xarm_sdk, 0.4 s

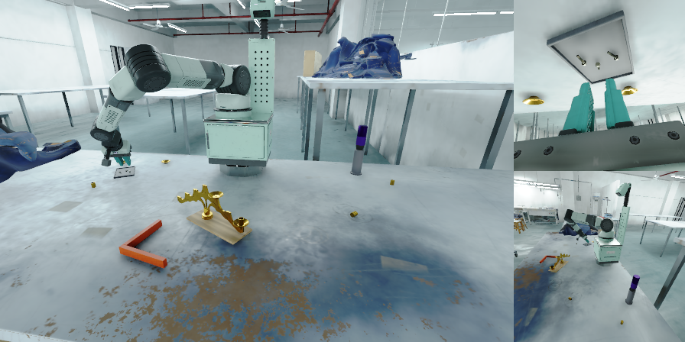R 119 -489 50, -59 -22 -78, 35 -94 0, 19. Camera 1032 231 401, -92 -14 -36, -15 99 0
arm.set_servo_cartesian([118.7, -489.4, 50.0, -179.9, 39.0, 20.4])
arm.set_gripper_position(170)

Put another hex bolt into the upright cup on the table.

arm.set_servo_cartesian([119.5, -490.1, 44.5, -180.0, 38.9, 20.3])
arm.set_gripper_position(143)
